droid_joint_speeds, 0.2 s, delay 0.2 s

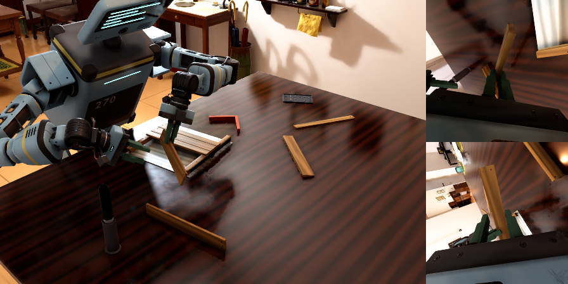R joints 78 66 -40 117 100 -49 -113, 531 -212 210, 43 75 -50, -25 -44 -87, 33. L joints 115 21 -78 104 -94 71 -123, 478 -55 173, 8 -50 -86, 45 79 -42, 7. Torso joints 352. Base. Camera 1466 -919 920, -58 64 -50, 74 67 0

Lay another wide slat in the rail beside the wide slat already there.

[0.00, 0.00, 0.00, 0.00, 0.00, 0.00, 0.00, 0.70, -0.02, 0.00, 0.02, 0.10, -0.01, -0.03, 0.13, 0.96, 0.000, 0.000, 0.000, 0.00]
